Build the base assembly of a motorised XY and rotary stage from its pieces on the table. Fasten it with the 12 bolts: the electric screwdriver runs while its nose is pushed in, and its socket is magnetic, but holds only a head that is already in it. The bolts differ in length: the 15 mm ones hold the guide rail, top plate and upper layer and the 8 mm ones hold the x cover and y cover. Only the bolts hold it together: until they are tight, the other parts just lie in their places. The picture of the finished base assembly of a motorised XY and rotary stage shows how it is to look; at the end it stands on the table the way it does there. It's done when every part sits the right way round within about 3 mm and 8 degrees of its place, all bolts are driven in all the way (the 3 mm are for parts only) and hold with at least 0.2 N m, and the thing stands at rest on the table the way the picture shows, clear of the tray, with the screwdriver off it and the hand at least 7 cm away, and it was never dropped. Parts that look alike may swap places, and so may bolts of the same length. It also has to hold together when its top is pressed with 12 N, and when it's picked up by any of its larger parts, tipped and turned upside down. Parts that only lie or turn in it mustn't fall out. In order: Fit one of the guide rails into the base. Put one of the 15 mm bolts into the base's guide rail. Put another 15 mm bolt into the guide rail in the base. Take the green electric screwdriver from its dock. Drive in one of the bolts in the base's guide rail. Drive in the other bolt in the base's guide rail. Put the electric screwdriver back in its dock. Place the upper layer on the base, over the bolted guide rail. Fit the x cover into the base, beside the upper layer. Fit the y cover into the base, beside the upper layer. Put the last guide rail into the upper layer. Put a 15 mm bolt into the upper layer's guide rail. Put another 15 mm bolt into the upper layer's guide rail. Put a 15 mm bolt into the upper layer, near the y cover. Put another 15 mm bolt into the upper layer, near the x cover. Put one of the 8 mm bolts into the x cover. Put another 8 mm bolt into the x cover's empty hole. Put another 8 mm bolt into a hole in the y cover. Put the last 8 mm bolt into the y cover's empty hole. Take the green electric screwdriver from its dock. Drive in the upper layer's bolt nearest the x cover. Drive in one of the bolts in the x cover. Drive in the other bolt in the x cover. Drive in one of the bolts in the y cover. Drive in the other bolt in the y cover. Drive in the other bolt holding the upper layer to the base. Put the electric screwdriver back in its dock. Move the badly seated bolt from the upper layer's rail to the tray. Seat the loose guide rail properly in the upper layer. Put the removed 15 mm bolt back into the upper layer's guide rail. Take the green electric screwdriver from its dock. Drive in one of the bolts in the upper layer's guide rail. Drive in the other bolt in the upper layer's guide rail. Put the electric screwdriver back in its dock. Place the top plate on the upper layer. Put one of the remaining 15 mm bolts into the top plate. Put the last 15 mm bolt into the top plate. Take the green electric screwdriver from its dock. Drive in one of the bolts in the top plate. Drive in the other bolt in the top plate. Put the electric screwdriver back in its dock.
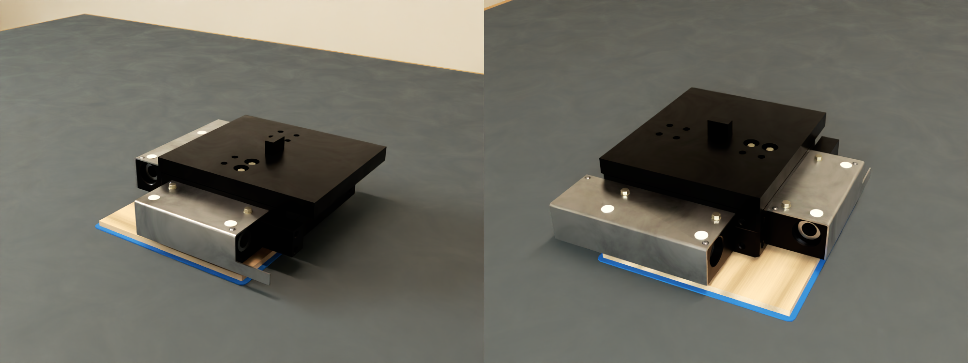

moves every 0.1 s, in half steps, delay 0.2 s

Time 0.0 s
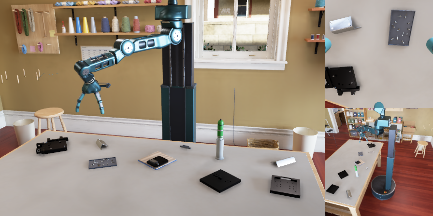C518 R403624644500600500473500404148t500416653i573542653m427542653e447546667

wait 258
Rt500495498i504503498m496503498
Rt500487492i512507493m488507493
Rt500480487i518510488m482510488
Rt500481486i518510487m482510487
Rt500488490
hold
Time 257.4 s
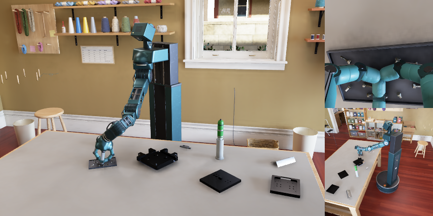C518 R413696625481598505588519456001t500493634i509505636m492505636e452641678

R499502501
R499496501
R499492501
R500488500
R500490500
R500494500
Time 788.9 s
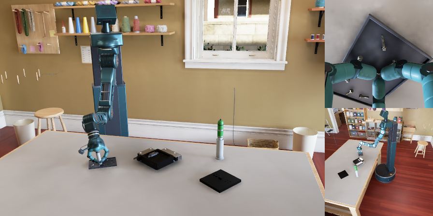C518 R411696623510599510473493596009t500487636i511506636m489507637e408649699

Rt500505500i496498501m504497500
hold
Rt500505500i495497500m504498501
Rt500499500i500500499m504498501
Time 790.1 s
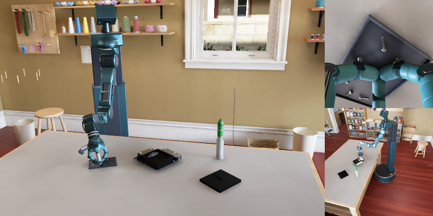C518 R411696623510599510473493596001t500491636i508505637m494503635e408649699

hold
R501502503
R501496503
R499492502
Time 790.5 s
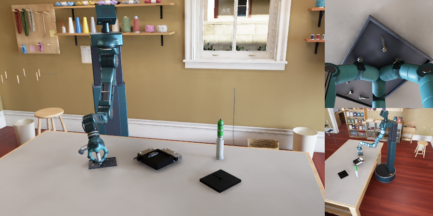C518 R411696623510599510473493596000t500491636i508505637m494503635e408649699

R500488500
hold
R501494498
Ri495496496
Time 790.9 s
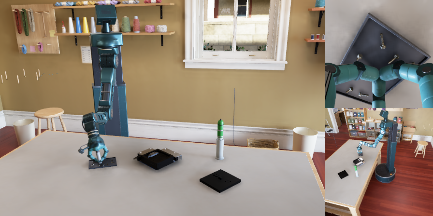C518 R411695623510599510473493596000t500491636i508505637m494504635e408649699

Ri495496496
Ri495496496
Ri495496496
Ri495496496
R500498500i495496496
R505490504497498501500i495496496
R512482508494496504500i495496496
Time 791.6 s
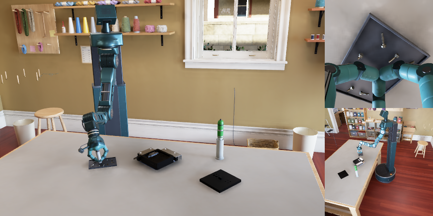C518 R411694623510599510473493596000t500491636i508505637m494504635e408649698

R522484516488492511500i495496496
R531490521482488515500i495496496
R538496525477486518500i495496496
R540496526477486518500i495496496
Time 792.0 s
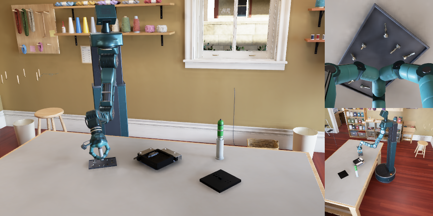C518 R414691625505600505469497595000t500491636i508505637m494504635e409651701

R540496526477486518500i495496496
R538498525478486516500i495496496
R532502523482488515500i495496496
R525506519486490512500i495496496
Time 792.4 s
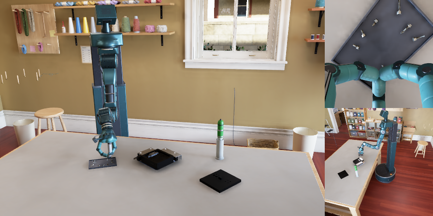C518 R421690629492599488459508591000t500491636i508505637m494504635e414656713

R517516514i495496496
R510524509497498503500i495496496
R506520506i495496496
R505512504i495496496
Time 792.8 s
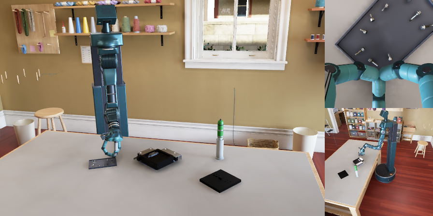C518 R426692633486597479454513588000t500491636i508505637m494504635e416658722

R503506503i495496496
R503504505i495496496
R503502505i495496496
R503500505i495496496
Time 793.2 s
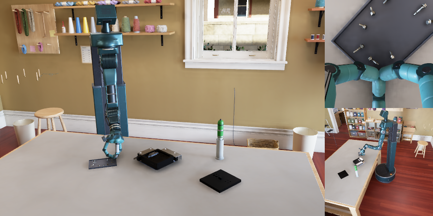C518 R427695634486597479453512588000t500491636i508505637m494504635e416659724

R503498505i495496496
R503496505501500498500i495496496
R503496505506500496500i495496496
R503496503511500493500i495496496
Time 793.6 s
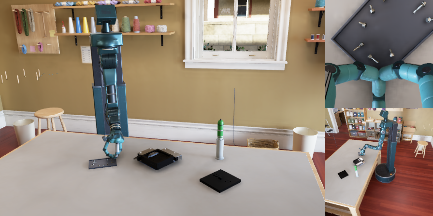C518 R427694634486597479453513588000t500491637i508505637m494504635e416659725

R503498503513500492500i495496496m502499499
R503498503516500490500i495496496
R503498505516500490500i495496496
R503498505516500490500i495496496
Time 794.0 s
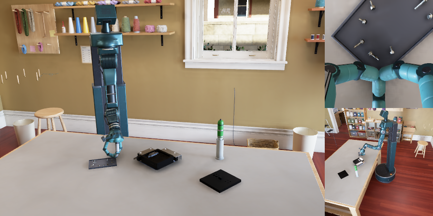C518 R428694635491598485454509588000t500491637i508505637m494504636e416658722

R503500505516500490500i495496496
R503500505514500490500i495496496m503498497
R503500503511500493500i496496497
R503500503i496497497
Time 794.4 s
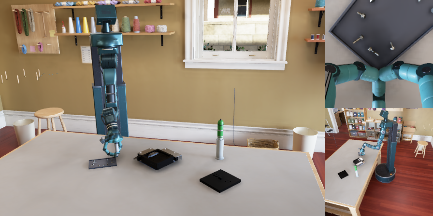C518 R428693636498600496454502589000t500491636i507504636m493504637e415657717

R503500503503500499500i497497497m504497496
Ri497497498
Rt500502499i497497497m505497495
Ri497497498
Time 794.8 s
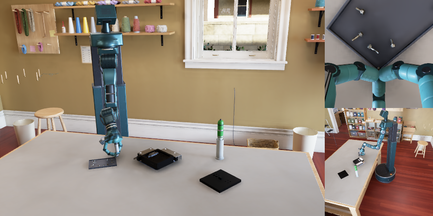C518 R429693637500600500454500589001t500491636i507504636m492504637e415656715

Ri497497498
Rt500501500i498498499
Ri498498499m504498496
Ri499499499m503498496
Rt500500501i499499500m503498497
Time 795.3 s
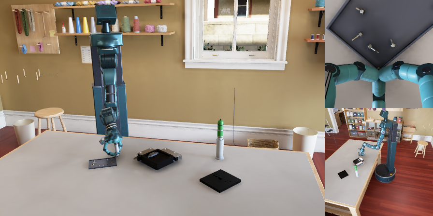C518 R429693637500600500455500589001t500491636i507504636m492504637e415656715

Ri499499500m502499497
Ri499499500
Rm501499498
Rt500500499i500500499m500500501
Rt500499500i501500500m499501501
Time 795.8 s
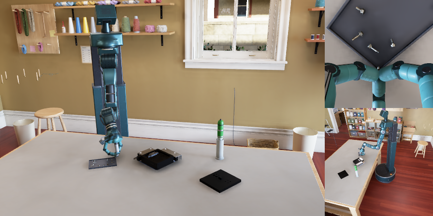C518 R429693637501600500454500589001t500491636i507504636m493504636e415656715

Rt500498500i502501500
Rt500499500i501500500
Rt500499500i501501500m498501500
Rt500498500i501501500
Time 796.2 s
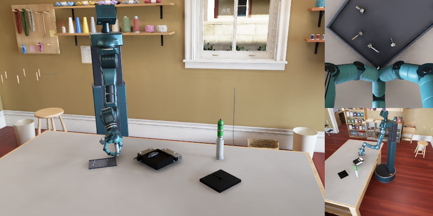C518 R429693637501600500454500589002t500491636i508505636m492505637e415656715

hold
Rt500499500
Rm499501500
hold
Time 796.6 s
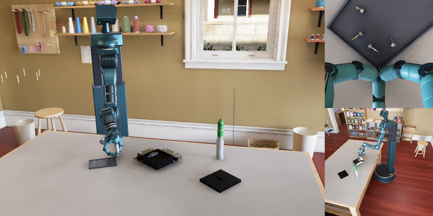C518 R429693637501600500454500589005t500489636i509505636m490506637e415656715

hold
R500502500
R500504500t500500501
R500504500
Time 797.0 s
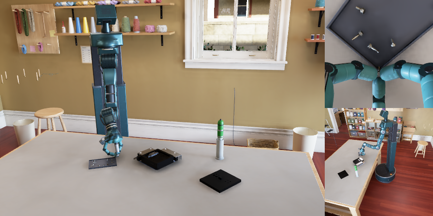C518 R429693637501600500454500589006t500488636i510506636m489506637e415656715

Ri501501501
hold
Ri502501502
hold
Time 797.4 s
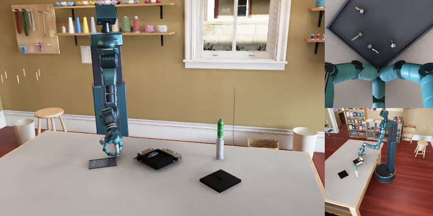C518 R429693637501600500454500589006t500488637i509505635m489506637e415656715

hold
R500504500i502501503
R500506500
hold
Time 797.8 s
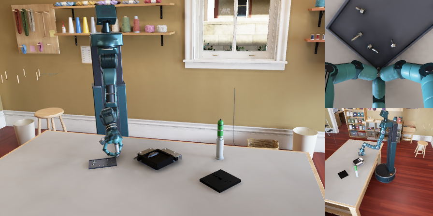C518 R429693637500600500454500589007t500488637i510506635m489506637e415656715

hold
hold
Ri503501504
hold
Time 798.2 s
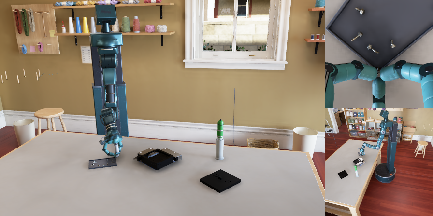C518 R429693637500600500454500589007t500488637i510506635m489506637e415656715

hold
Rt500502500i502501503m503499500
Rt500505500i501501502m505497500
Rt500505500i501501501
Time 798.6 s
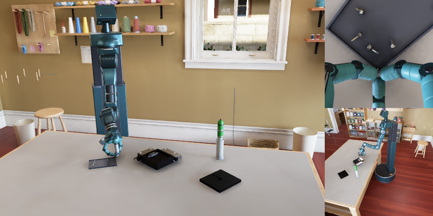C518 R429693637500600500454500589007t500488637i510506636m489506637e415656715

Rt500501500m505497499
Rt500501498i498499499m502499497
Rt500502497i495497498m504498496
hold
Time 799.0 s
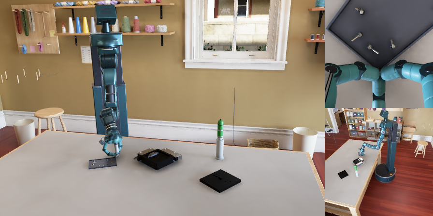C518 R429693637500600500454500589002t500492637i511506636m493504638e415656715

Rt500503498m504498497
hold
R500502500i497499500
R498498499
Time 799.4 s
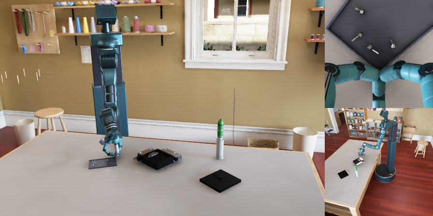C518 R429694637500600500454500589001t500491636i509505634m493504636e415656715

R498494499
R499490497
R499488496t500504498
R497488495
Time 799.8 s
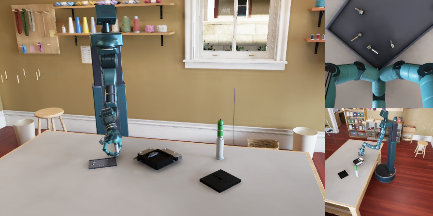C518 R429693637500600500454500589001t500491636i508505636m493504636e415656715

hold
R498496499t500503498
Ri497498498
hold
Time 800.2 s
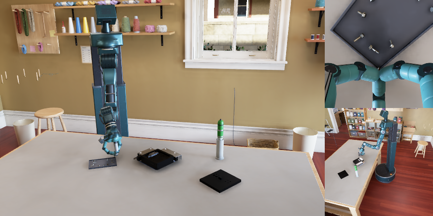C518 R428691636501600500454500589000t500492636i508505636m493504636e415656714

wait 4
R502488501
R504470499500498500500i498499499
R525458495499492502500t500502499i499499499m503498498
R556460491499484502500m502499498
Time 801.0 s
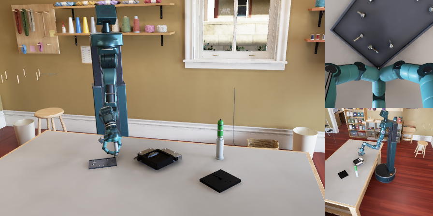C518 R428690636501600500454500589000t500492636i508505636m493504636e415656713

R582470487500478500500t500501499
R596478483501476498500i499500500
R600484482501474498500
R600484482500472500500
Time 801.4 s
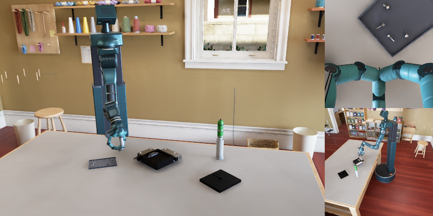C518 R438682635500600500446500584000t500492636i508505636m493504636e418654708

R602482483500472500500
R600482482500472500500m501499499
R600484484501474498500
R597484485501474498500
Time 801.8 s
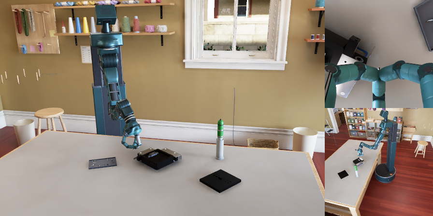C518 R459679631500600500431500572000t500492636i508505636m493504636e427649700

R587490486499476497500
R571502489498480499500
R546518494500488500500
R522528497501494498500
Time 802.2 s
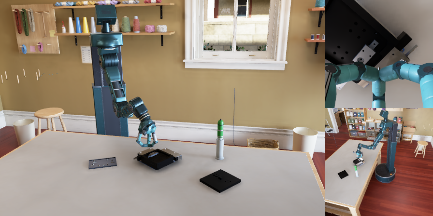C518 R479676628500600501419499558001t500492636i508505636m493504636e437642693

R507524498
R500514500
hold
hold
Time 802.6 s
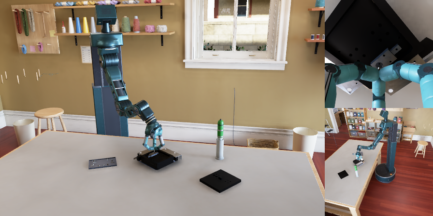C518 R485680627500600501415499553001t500492636i508505636m493504636e439640692

hold
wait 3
Ri500501500
hold
hold
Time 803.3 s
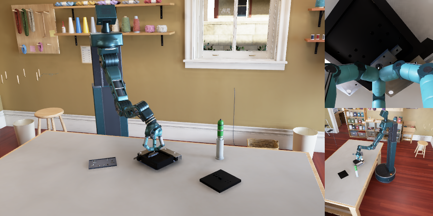C518 R485681627500600501416500553001t500492636i508505636m493504636e439640692

Ri499500500
Ri499500500
Ri499500500
Ri499500500
R500502500i499500500
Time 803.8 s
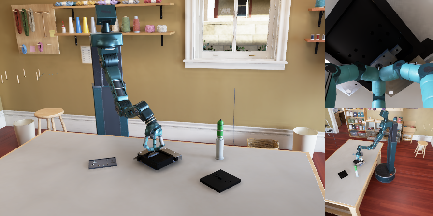C518 R485681627500600501416500553001t500492636i509505636m493504636e439640692

R500504500i499500500
R500506500i499500500
R500506500i499500500
Ri499500500
Ri499500500
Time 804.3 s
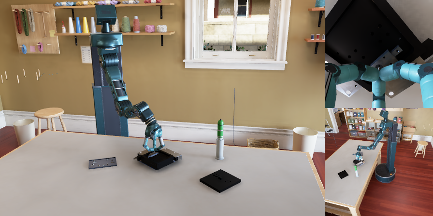C518 R485682627500600501416500554001t500492636i509505636m493504636e439640692

Ri499500500
Ri499500500
Ri499500500
R500502500i499501500
R500506500i499501500
R500508500i499501500
Ri499501500
Ri499501500
